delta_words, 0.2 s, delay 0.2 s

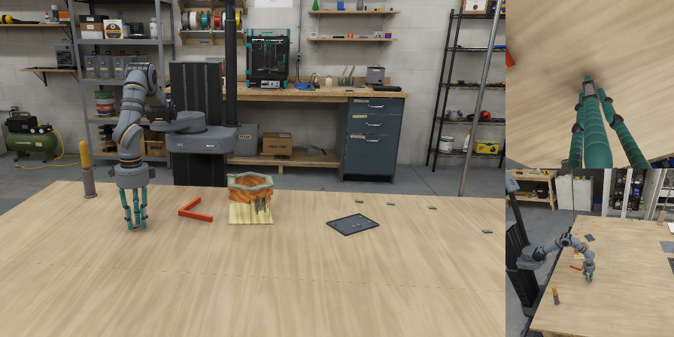R -372 578 1102, 0 100 0, 22 0 -98, 32. Base. Camera 595, 0 33 94, 100 0 0

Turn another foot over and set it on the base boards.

R down 5 B500500500
